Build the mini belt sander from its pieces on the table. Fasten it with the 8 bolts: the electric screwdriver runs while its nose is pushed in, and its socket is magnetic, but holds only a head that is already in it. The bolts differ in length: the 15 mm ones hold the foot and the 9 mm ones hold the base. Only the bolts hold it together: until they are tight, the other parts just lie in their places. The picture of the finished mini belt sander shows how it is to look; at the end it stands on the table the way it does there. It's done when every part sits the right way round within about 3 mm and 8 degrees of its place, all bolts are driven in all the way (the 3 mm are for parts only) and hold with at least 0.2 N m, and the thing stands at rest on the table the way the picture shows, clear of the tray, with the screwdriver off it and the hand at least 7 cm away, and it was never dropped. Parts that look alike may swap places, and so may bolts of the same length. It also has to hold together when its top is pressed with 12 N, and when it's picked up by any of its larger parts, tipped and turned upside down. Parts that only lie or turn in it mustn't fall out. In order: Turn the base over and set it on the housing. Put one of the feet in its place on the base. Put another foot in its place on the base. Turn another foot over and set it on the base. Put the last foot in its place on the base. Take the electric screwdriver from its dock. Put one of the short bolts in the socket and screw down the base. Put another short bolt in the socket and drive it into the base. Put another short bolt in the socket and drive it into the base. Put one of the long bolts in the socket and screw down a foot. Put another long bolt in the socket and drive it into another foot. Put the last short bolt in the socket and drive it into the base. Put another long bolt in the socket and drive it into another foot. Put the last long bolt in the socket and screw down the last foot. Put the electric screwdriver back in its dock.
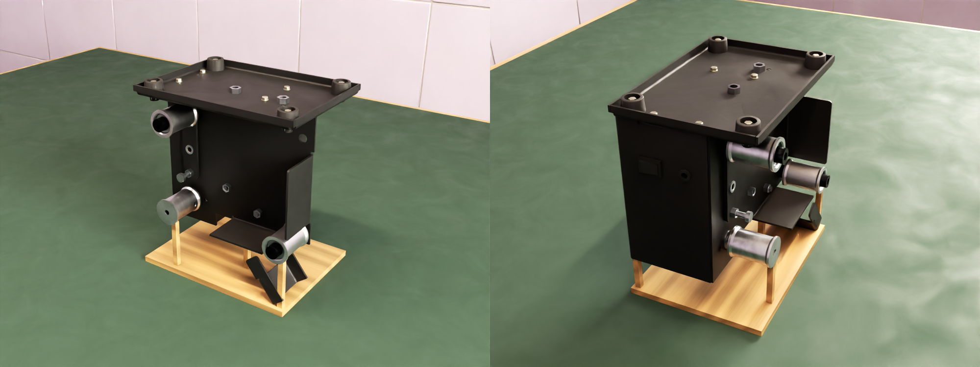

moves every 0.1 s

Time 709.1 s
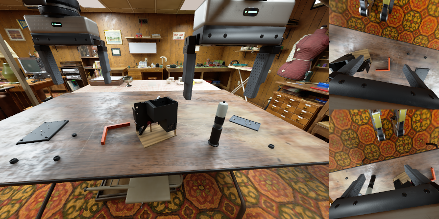C527 R525518298500600500400500492110e588497286 L448517319500600500400500493110e406495272 E496527

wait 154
R500499500 L500499500
R500496500 L500496500
R500491500e500491500 L500491500e500491500
R500485500e501484500 L500485500e499484500
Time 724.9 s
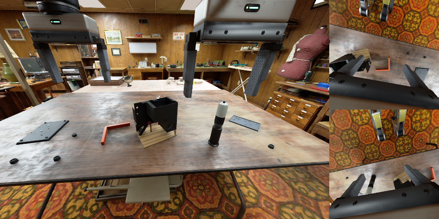C527 R525517298500600500400500492110e588497285 L448516319500600500400500493110e406495272 E496527

R500481500e501479500 L500481500e498479500
R500478500e501476500 L500477500e499476500
R500473500e500472500 L500473500e499472500
R500469500e500468501 L500469500e499468500
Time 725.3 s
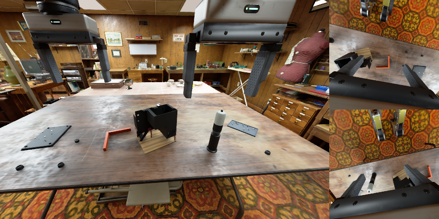C527 R525517298500600500400500492110e588496285 L448516319500600500400500493110e406494271 E496527

R500466500e501465502 L500467500e498465501
R500465500e502462504 L500465500e496462503
R500464500e504459505 L501463500e493459504
R500463500e505457508 L501463500e491457505
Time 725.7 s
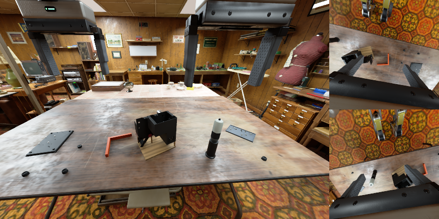C527 R525512298499600500400499492110e586492283 L448511319500600500400500493110e409490270 E496527

R500464500e506457512 L500464500e487457507
R500466499e507459516 L500466501e484457510
R500468500e508460520 L500468501e482459513
R501471500e509462523 L501471501e479461515
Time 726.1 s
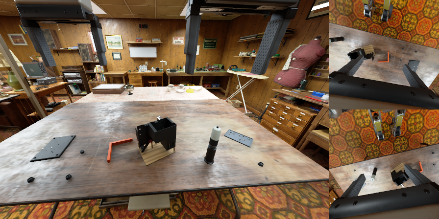C527 R525507298499600500400499492110e585488279 L448506319501600501400501493110e411487268 E496527

R501475500e510466525 L501475501e477464516
R500480500e510470527 L500480501e476468517
R500485500e510475527 L500485501e476473517
R500490500e510481525 L500490501e477479516
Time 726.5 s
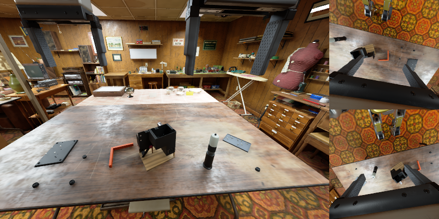C527 R525508298499600500400499492110e586489280 L448507319501600501400501493110e411488268 E496527

Re509487522 Le480485514
Re507491517 Le484490511
Re506493511 Le488493507
hold
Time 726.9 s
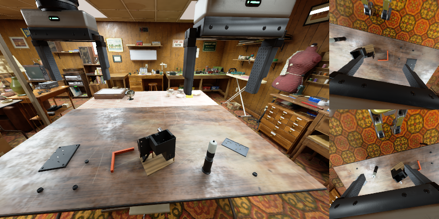C527 R525517298500600500400500492110e588496285 L448516320500600500400500493110e406494271 E496527

hold
hold
hold
hold
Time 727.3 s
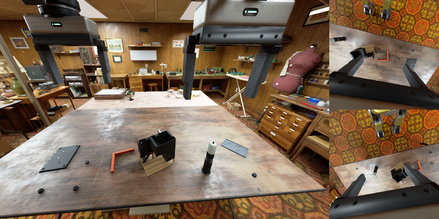C527 R525518298500600500400500492110e588497285 L448517320500600500400500493110e406495272 E496527

hold
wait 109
E501503
E504520
E509546
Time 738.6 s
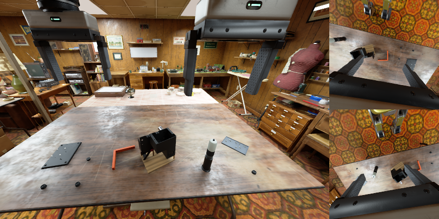C529 R526517298500600500400500493110e588496285 L449516320500600500400500494110e406494273 E497529

E514568
E515572
E511553
hold
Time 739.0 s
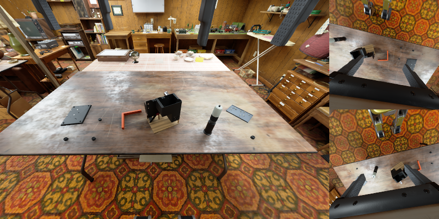C545 R530511299500600500400500499110e591489282 L454510325500600500400500499110e409488280 E500545

hold
hold
hold
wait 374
B500500503
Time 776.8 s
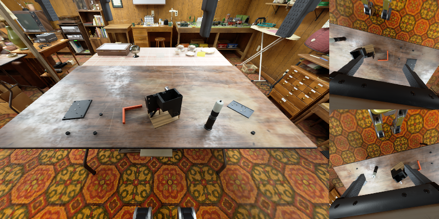C546 R530510299500600500400500499110e592489282 L454509326500600500400500500110e409487281 E500546

R498500501500499500500 L497500498500499500500 B500500511
R493500503500497500500 L491500496500497500500 B500500523
R488500504500496500500 L484500493500496500500 B500500535
R485500504500495500500 L481500492500496500500e485499488 B500500545
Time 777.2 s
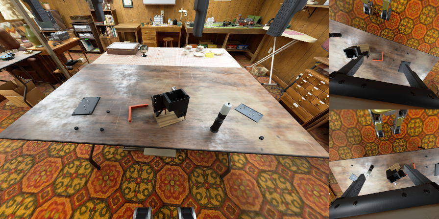C546 R527510300500600500400500496110e589489283 L451509324499600500400499496110e406488279 E500546

R485499504500495500500 L482500492500495500500 B500500554
R487500503500496500500 L484499491500495500500e488499488 B500500562
R489500503500497500500 L485500492500496500500 B500500569
R490500503500497500500 L488500493500497500500e491499490 B500500574
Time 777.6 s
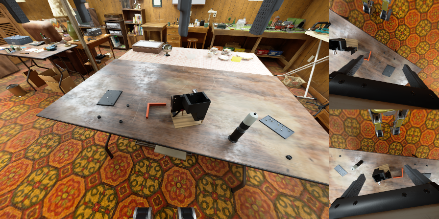C546 R522510301500600500401500489110e584488286 L444509320500600500401500489110e400488274 E500546

R491500502500497500500 L490500494500497500500 B500500577
R494500501501498500500 L493499496 B500500578
R497500500 L496500498 B500500578
R499500500500499500500 L499500499 B500500576
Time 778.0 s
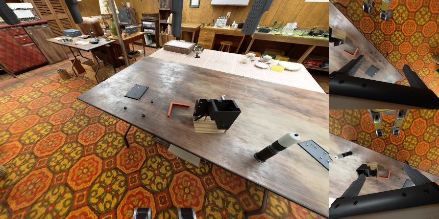C546 R519511302500600500401500486110e584488284 L440509319500600500401500487110e400488274 E500546

R501500500 L501500500 B500500572
R504500499500501500500 L504500502 B500500566
R507500498500502500500 L508500504500502500500 B500500559
R509500498500503500500 L511500506500503500500 B500500550
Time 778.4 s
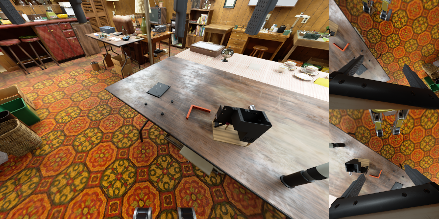C546 R521511301500600500401500488110e584488285 L443509320500600500401500489110e400488274 E500546

R510500498500504500500 L513500507500504500500 B500500541
R512500497500504500500 L514500508500504500500 B500500530
R513500496500504500500 L516500508500504500500e513501513 B500500519
R514500495500505500500 L519499508500505500500 B501500508
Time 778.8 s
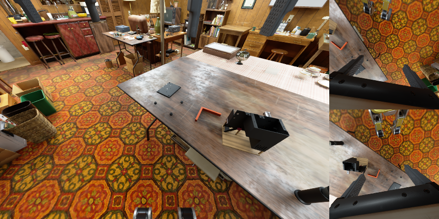C546 R526510300500600500400500494110e588489285 L449509323500600500400500495110e404487277 E500546

R514500496500505500500 L518500508500505500500 B510500501
R512500497500504500500 L514500507500504501500 B524500499
R507501500 L509501507 B537500500
R502502503499501500500 B539500501
